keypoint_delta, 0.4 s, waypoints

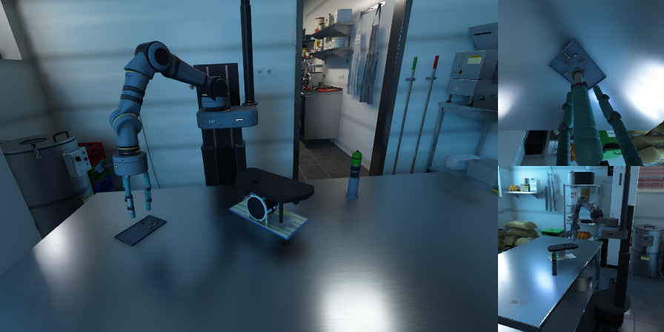R -411 430 715, -6 99 -9, 88 1 -48, 56. Base. Camera 512, -2 37 93, 100 5 0

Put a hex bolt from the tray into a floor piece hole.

R498531495502501503492499488 B500501500
